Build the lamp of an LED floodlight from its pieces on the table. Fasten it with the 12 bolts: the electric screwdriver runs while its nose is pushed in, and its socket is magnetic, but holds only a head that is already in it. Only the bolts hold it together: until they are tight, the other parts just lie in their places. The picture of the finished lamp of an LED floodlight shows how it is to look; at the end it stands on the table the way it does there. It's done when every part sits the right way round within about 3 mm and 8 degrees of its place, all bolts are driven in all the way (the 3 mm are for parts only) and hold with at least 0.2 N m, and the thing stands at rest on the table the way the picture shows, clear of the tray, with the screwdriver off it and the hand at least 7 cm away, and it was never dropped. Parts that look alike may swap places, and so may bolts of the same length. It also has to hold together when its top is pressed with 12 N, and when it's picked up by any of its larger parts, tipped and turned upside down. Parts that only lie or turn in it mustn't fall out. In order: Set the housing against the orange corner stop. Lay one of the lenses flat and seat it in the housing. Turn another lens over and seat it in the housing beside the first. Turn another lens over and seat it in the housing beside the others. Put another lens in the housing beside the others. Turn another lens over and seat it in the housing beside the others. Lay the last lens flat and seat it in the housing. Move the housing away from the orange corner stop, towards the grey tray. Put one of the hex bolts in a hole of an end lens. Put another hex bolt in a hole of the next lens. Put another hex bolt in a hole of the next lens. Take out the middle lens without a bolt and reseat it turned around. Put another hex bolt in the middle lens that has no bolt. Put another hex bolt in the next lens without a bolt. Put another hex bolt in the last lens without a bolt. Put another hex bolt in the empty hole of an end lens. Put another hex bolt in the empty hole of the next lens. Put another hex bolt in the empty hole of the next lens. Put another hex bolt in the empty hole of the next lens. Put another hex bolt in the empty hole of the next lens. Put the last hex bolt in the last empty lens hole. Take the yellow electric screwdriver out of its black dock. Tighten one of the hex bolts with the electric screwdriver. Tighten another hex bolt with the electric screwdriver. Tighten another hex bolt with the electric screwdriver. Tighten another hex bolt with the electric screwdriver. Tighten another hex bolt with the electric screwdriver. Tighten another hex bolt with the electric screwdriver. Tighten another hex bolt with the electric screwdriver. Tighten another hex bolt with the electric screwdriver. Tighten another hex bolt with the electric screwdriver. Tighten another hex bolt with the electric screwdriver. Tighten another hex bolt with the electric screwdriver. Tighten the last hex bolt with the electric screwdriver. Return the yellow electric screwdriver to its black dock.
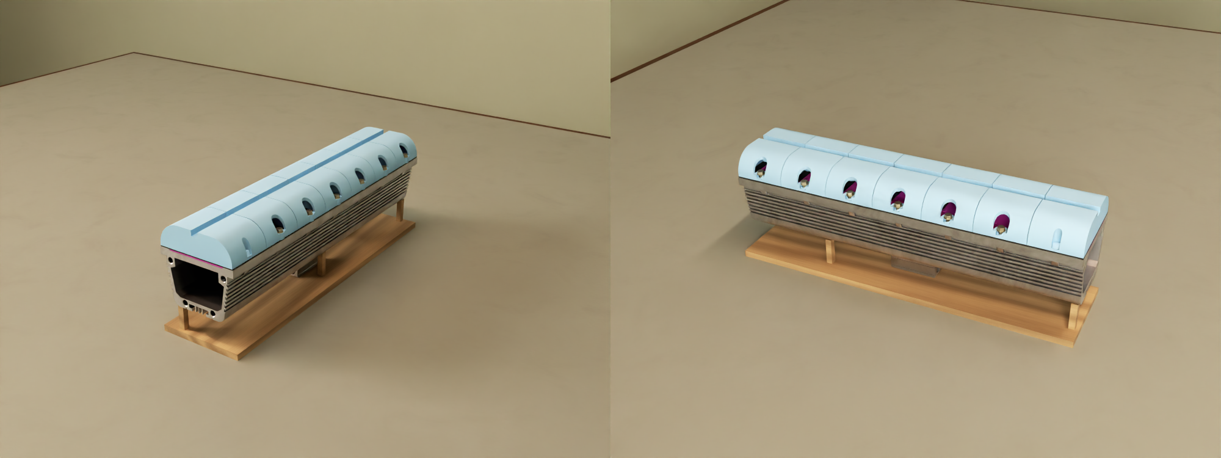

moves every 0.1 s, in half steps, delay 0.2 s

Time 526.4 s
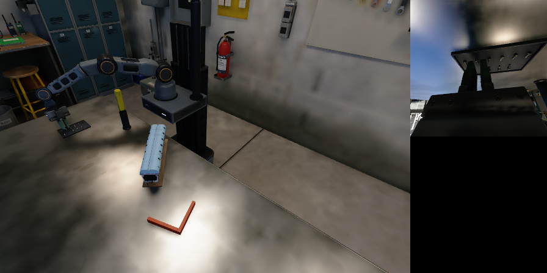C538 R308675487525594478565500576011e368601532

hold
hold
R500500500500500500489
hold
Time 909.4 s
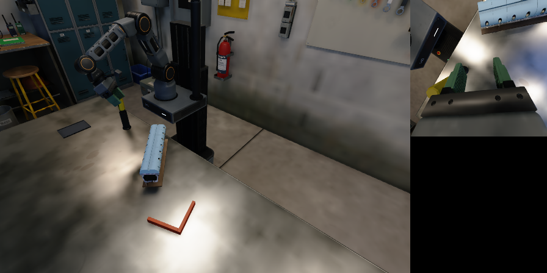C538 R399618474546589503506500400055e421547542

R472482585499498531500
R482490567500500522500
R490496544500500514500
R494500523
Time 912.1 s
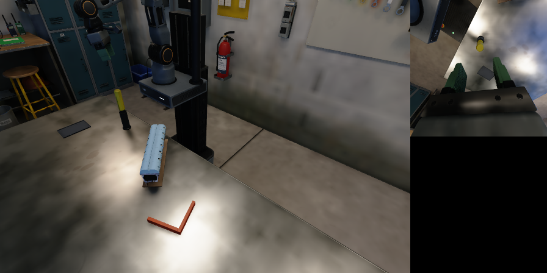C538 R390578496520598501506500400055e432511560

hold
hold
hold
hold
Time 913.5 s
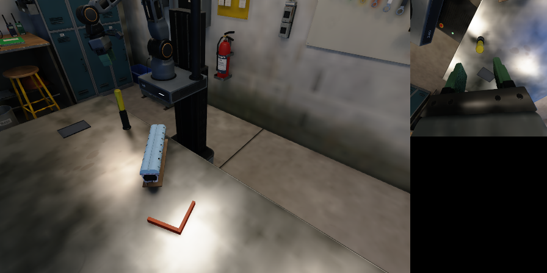C538 R390589496520598501506500400055e429509556

R500568500
R500548500
R500528500
hold
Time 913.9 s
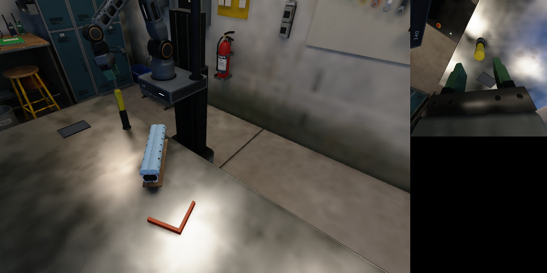C538 R390606497521598502506500400055e424510550

R499502502
hold
R500500500
hold
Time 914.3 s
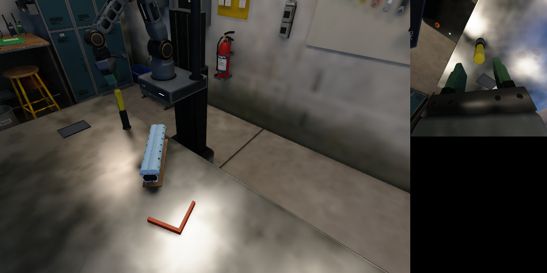C538 R390608497520598501506500400055e424511549

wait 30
R500504500
R502516501500498500500
R503530502500496500500
R504548501500494500500
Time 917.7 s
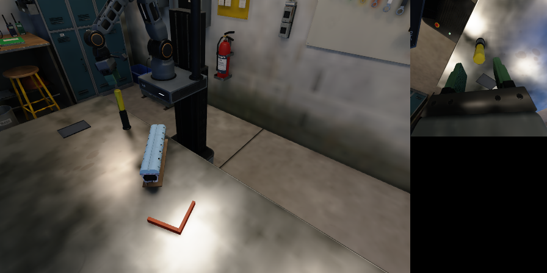C538 R390610497520598501506500400055e423511549

R504556501500494500500
R502554501
R499548502499498502500
R500546500
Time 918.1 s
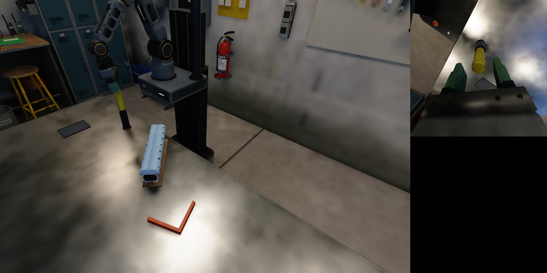C538 R391621497521598502510500401055e419513543

R502544501
R502536501
R500524500
R500510500
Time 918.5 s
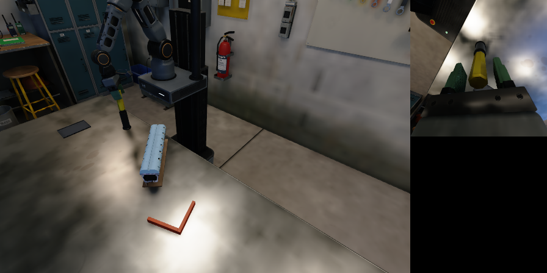C538 R391630497520598502511500401055e415516538

R500502500
hold
R500500500500500500460
hold
hold
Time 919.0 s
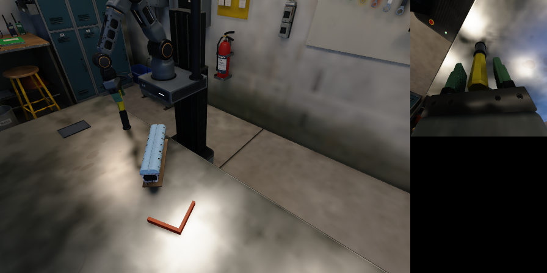C538 R391632497520598502511500401055e414517537

hold
hold
hold
hold
hold
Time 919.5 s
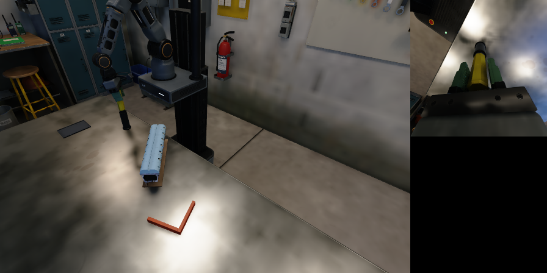C538 R391632497520598502511500401030e414517537

R498500499500500500500
hold
hold
hold
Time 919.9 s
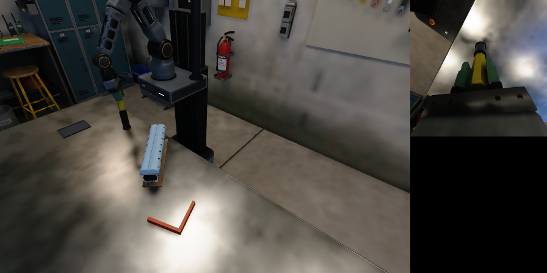C538 R391632497520598502511500401030e414517537

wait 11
R500494500
R500480500
R500462500
R500444500
R500434500
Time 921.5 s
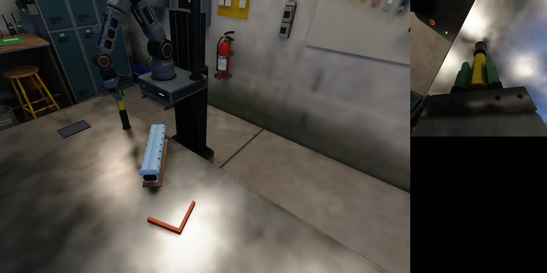C538 R391629497520598502511500401030e416515539

R500432500
R500432500
R498432499
R507440493500502500500
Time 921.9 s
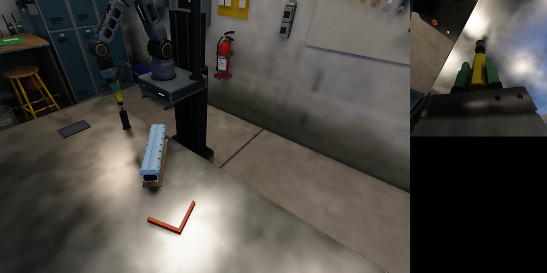C538 R391615497520598502511500401030e423511547

R528454480500510500500
R550468464500516500500
R568484452500522500500
R578492444500526500500
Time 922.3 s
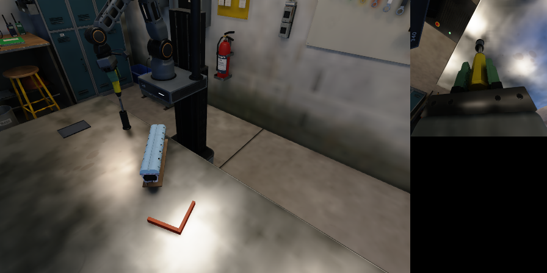C538 R395603494520598501505500400030e428510552

R584494443498528499500
R585494441498528499500
R583494440498528499500
R583496440500528500500
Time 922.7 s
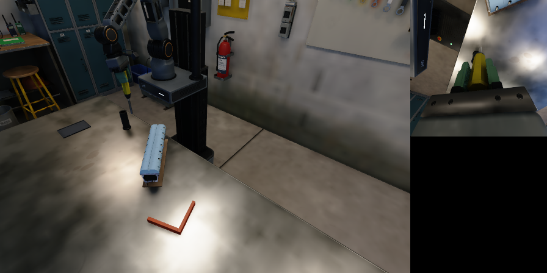C538 R413602482519598497486500401030e431510550

R585496441500530500500
R580498445498528499500
R568502452498522499500
R548510464498516499500
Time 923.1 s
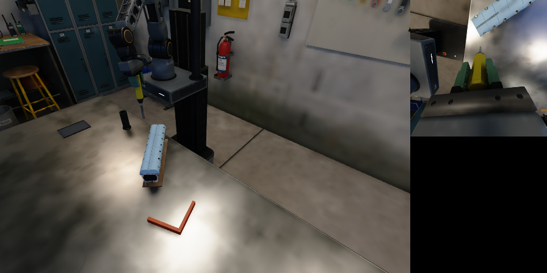C538 R431601469518598493465500406030e434511544

R525518481
R509518494
R500510500500502500500
hold
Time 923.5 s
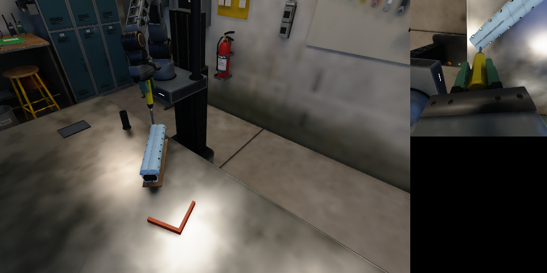C538 R440604462518598491456499410030e435512540

hold
hold
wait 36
R490498501
R480500501
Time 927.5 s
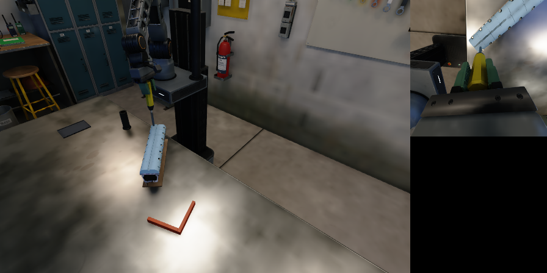C538 R440605462518598490455499411030e435512540

R479506503
R484512502
R490514501
R494514501
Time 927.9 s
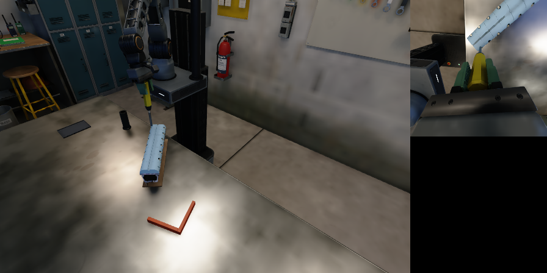C538 R437606463518598490455499411030e434512539

R499510502
R500508500
R500506500
R500506500
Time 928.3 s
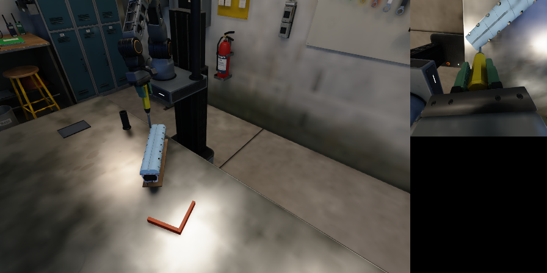C538 R436609463518598490455499411030e434513537

R499510502
R500510500
hold
hold
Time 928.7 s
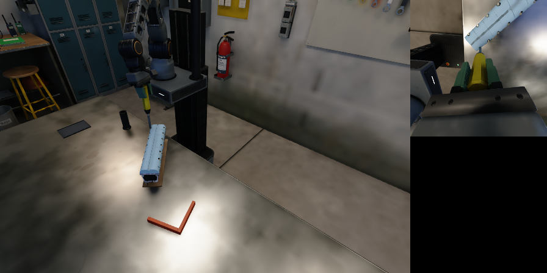C538 R436610462518598490455499410030e434513537

hold
hold
hold
hold
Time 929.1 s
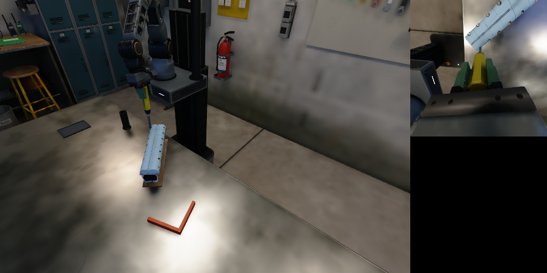C538 R436610462518598491455500411030e434513536

hold
hold
hold
hold
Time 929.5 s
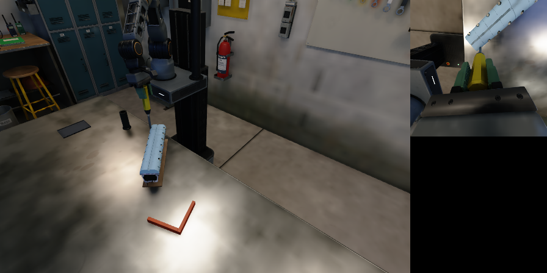C538 R436610462518598491455500411030e434513536

hold
hold
hold
hold
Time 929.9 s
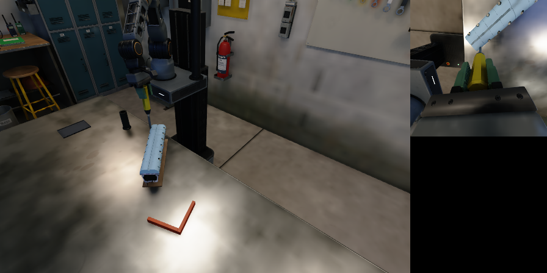C538 R436610462518598491455500411030e434513536

hold
hold
hold
hold
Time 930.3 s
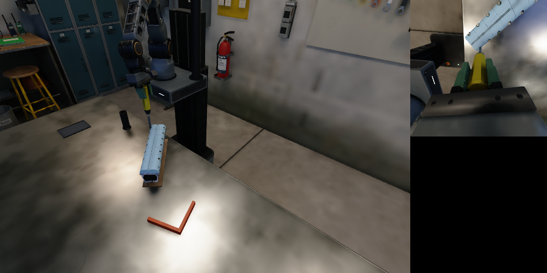C538 R436610462518598491455500411030e434513536

hold
hold
hold
hold
